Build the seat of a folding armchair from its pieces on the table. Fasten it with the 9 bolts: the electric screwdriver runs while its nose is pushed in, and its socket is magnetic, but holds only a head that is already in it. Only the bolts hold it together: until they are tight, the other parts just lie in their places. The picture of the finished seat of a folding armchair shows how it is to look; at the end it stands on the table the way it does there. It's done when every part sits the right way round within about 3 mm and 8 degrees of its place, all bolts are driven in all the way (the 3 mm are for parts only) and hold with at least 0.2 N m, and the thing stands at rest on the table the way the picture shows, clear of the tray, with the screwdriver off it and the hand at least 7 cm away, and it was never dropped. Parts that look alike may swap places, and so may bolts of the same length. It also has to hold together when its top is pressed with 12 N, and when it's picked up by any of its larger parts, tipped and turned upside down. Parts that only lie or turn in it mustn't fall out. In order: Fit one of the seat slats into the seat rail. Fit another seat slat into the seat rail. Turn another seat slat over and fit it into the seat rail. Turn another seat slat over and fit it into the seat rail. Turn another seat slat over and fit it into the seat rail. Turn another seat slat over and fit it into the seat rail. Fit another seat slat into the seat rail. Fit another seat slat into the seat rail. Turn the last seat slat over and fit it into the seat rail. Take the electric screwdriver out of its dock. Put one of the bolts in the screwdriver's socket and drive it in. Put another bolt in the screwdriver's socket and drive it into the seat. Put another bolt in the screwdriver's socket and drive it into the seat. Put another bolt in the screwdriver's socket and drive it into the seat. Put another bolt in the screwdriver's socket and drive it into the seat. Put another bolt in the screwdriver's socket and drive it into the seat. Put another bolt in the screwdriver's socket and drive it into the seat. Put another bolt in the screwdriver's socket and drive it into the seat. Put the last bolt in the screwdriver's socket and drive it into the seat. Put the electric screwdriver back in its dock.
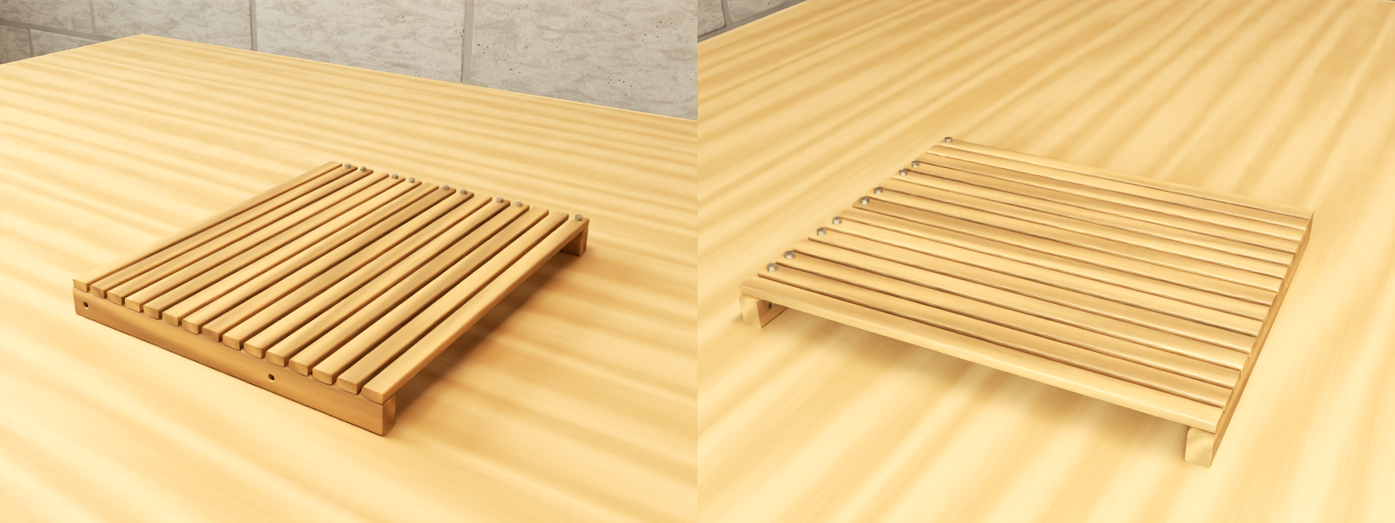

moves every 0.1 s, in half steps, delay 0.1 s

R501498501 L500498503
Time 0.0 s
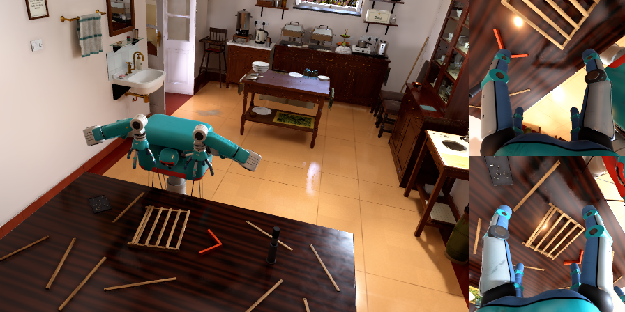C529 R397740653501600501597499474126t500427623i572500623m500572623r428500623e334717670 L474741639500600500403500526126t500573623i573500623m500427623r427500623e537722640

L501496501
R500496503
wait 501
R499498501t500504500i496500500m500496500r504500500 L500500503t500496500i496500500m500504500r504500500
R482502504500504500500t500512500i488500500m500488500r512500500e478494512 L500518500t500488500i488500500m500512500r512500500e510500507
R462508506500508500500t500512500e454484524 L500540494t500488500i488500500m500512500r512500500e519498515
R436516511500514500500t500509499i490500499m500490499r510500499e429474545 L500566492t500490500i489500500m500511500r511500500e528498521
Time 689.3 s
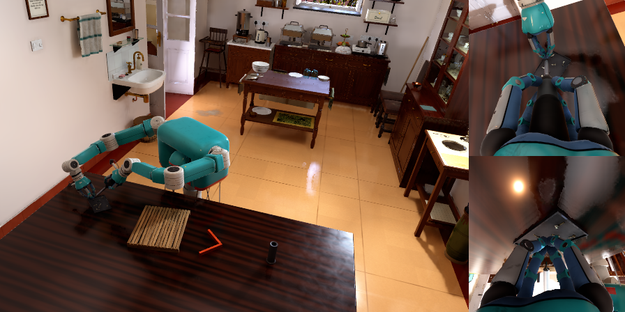C529 R320816667549586487577464553000t500493625i507500625m500506624r494500624e329762738 L352786659435574517484465592023t500519622i519500622m500483622r483500622e446736611

Lt498476485i475509485m490520488r533508474
Lt498476485i475509485m490520488r533508474
Lt498477485i475509485m491520488r533508474
Lt498477486i475509486m491520489r533508475
Lt498476485i475509485m491520489r533508475
Lt498476485i475509485m491520488r533508474
Lt498477485i475509485m491520488r533508474
Lt498477486i475509485m491520489r533508475
Lt498477485i475509485m491520489r533508475
Lt498476485i475509485m491520489r533508475
Lt498476485i475509485m491520488r533508474
Lt498477486i475509485m491520489r533508475
Lt498477486i475509485m491520489r533508475
Lt498477485i475509485m491520489r533508475
Lt498476485i475509485m491520489r533508475
Lt498476485i475509485m491520489r533508475
Lt498477486i475509485m491520489r533508475
Lt498477486i475509485m491520489r533508475
Lt498477486i475509485m491520489r533508475
Lt498476485i475509485m491520489r533508475
Lt498476485i475509485m491520489r533508475
Lt498477486i475509485m491520489r533508475
Lt498477486i475509485m491520489r533508475
Lt498477486i475509485m491520489r533508475
Lt498476485i475509485m491520489r533508475
Lt498476485i475509485m491520489r533508475
Lt498477486i475509485m491520489r533508475
Lt498477486i475509485m491520489r533508475
Lt498476486i475509485m491520489r533508475
Lt498476485i475509485m491520489r533508475
Lt498477486i475509485m491520489r533508475
Lt498477486i475509485m491520489r533508475
Lt498476485i475509485m491520489r533508475
Lt498476485i474509485m491520489r533508475
Lt498476485i474509485m491520489r533508475
Lt498477486i474509485m491520489r533508475
Lt498477486i474509485m491520489r533508475
Lt498476485i474509485m491520489r533508475
Lt498476485i474509485m491520489r533508475
Lt498476485i474509484m491520488r533508475
Lt498477485i474509484m491520488r533508475
Lt498477485i474509484m491520488r533508475
Lt498476485i474509484m491520489r533508475
Lt498477485i474509484m491520488r533508475
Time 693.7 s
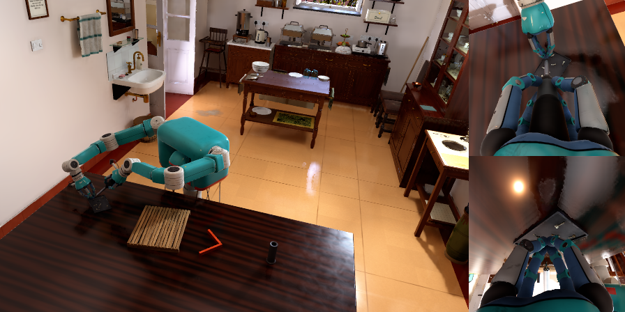C529 R320816668549587487577465553000t500493624i507500625m500506624r494500624e329762738 L352786659435574517484465592023t500519622i519500622m500483622r483500622e446736611

Lt498477486i474509484m491520489r533508475
Lt498477486i474509484m491520489r533508475
Lt498477485i474509484m491520488r533508475
Lt498477485i474509484m491520488r533508475
Lt498477485i474509484m491520488r533508475
Lt498477486i474509484m492520489r533508475
Lt498477486i474509484m492520489r533508475
Lt498477486i474509484m492520489r533508475
Lt498477485i474509484m492520488r533508475
Lt498477485i474509484m492520488r533508475
Lt498477486i474509484m492520489r533508475
Lt498477486i474509484m492520489r533508475
Lt498477486i474509484m492520489r533508475
Lt498477486i474509484m492520489r533508475
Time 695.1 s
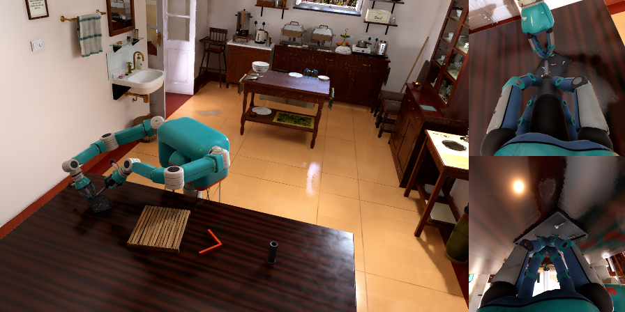C529 R320816668549587487577465553000t500493624i507500625m500506624r494500624e329762738 L352786659435574517484465592023t500519622i519500622m500483622r483500622e446736611

Lt498477485i474509484m492520488r533508475
Lt498477485i474509484m492520488r533508475
Lt499477486i474509484m492520489r533508475
Lt499477486i474509484m492520489r533508475
Lt499477486i474509484m492520489r533508476
Lt499477486i474509484m492521489r533508476
Lt499477485i474509483m492521488r533508475
Lt499477485i474509483m492521488r533508475
R503496500504508502500t500506497i493500496m500494497r506500496 L507494490504494496500t499477486i474509484m492521489r533508476e504492496
R504496496513522502500t500501498i498500498m500500498r501500498 L515492475512484489500t499477486i474509484m492521488r532508476
R507496490524542505500t500496498i504500498m500505499r495500498e497488497 L528490451520470481500t499477486i474509484m492521489r532508476
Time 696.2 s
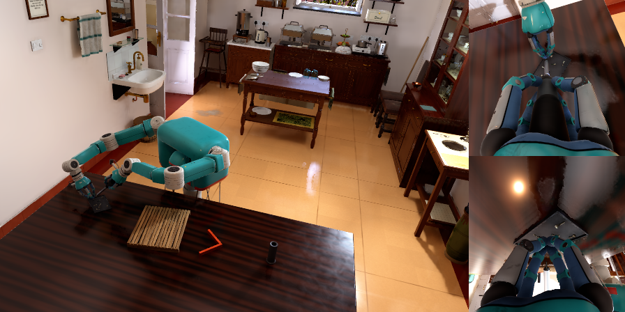C529 R320816667548587487578464551000t500493625i507500625m500506624r494500624e329762738 L352786658436575517482464592023t500519622i519500622m500483622r483500622e447736611

R512494486531558507500t500495499i505500499m500506499r494500499 L539486430528458474500t499477486i474509484m492521489r533508476
R513492488535570508500m500505500 L546486418531450468500t499477486i474509484m492521489r533508476
R513494488537576510500 L548488416531444466500t499477485i474509484m492521488r533508475
R512494486535578508500t500499500 L548488414528442465500t499477486i474509484m492521488r533508476
